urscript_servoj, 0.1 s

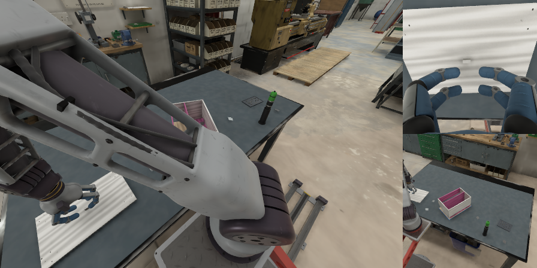R joints -43 41 108 0 30 129, 678 364 62, 0 0 -100, 6 -100 0, 30, tips 18 -23 130, 18 23 130, -18 23 130, -18 -23 130. Torso joints 405. Base. Camera 275 138 617, 53 -45 -72, -65 -76 0
servoj([-0.7433, 0.7220, 1.8863, -0.0031, 0.5321, 2.2576])
rq_move(194)
set_thumb([0.018, -0.023, 0.130])
set_index([0.018, 0.023, 0.130])
set_middle([-0.018, 0.023, 0.130])
set_ring([-0.018, -0.023, 0.130])
set_torso([0.405])
set_base([0.000, 0.000, 0.0000])

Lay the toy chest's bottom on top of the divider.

servoj([-0.7493, 0.7374, 1.8807, -0.0032, 0.5220, 2.2633])
set_base([0.000, 0.000, -0.0001])
